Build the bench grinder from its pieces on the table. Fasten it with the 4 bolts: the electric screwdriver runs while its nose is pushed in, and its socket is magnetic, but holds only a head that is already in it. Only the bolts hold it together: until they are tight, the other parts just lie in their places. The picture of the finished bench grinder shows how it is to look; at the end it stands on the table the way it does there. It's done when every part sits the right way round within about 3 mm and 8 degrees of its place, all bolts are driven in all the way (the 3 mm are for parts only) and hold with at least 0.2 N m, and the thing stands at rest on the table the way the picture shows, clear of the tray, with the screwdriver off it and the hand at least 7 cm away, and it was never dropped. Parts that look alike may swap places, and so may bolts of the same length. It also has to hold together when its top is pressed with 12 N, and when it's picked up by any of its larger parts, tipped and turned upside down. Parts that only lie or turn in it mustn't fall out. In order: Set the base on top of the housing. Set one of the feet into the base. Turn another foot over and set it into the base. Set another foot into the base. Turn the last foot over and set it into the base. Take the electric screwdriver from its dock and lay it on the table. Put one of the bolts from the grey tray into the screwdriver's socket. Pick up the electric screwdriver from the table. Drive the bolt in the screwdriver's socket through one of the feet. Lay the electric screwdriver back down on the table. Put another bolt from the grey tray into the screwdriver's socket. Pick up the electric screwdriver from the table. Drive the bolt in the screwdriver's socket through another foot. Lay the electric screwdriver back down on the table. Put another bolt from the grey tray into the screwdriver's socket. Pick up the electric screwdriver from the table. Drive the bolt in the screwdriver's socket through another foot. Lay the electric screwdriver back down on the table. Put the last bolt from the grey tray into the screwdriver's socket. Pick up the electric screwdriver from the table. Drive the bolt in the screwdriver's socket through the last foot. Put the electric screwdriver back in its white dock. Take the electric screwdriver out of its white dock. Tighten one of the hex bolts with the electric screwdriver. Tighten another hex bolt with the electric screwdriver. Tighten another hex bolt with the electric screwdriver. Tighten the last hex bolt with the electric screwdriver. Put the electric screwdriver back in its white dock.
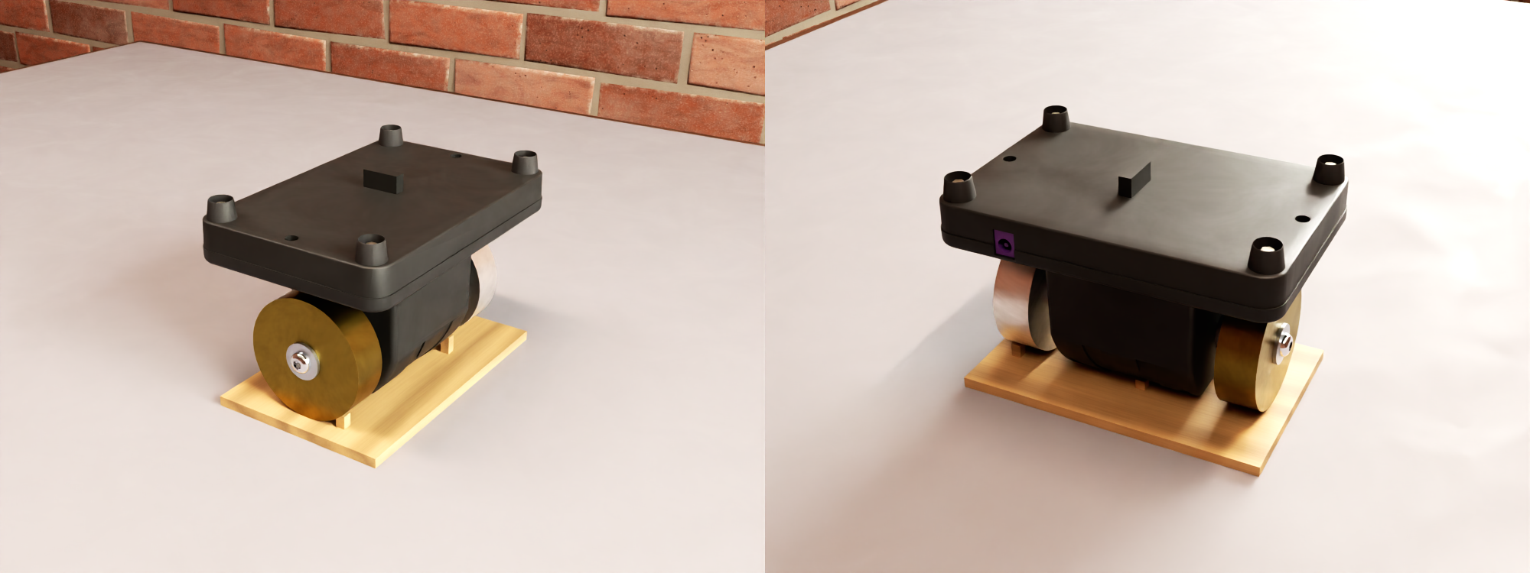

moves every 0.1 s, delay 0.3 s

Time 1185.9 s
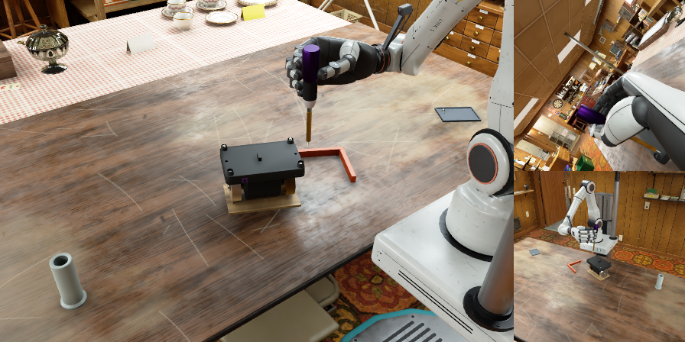C537 R526607477455491411411499546028t521540677i530589678m506589678r483587672l461586655e606542452

R501507499
R501503499
R501501500
hold
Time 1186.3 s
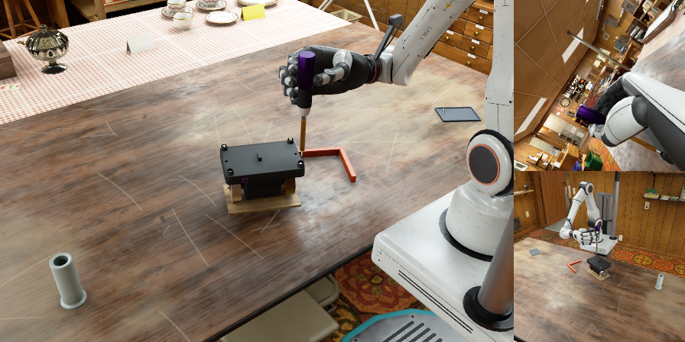C537 R524611475458486410410499543028t521540677i530589678m506589678r482587672l461586655e603544458

hold
hold
hold
hold
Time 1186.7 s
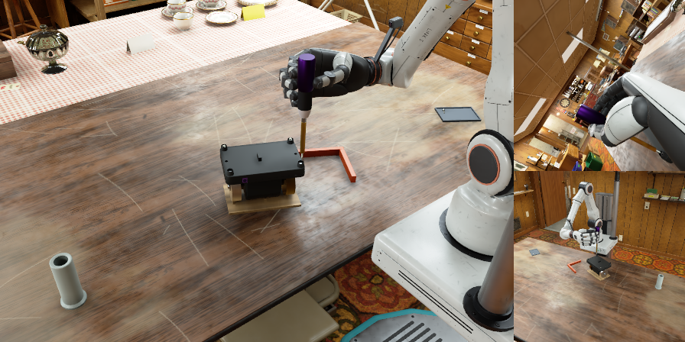C537 R524611476458486411410499543028t521540677i530589678m506589678r482587672l461586655e603544459

hold
Ri499478492
hold
hold
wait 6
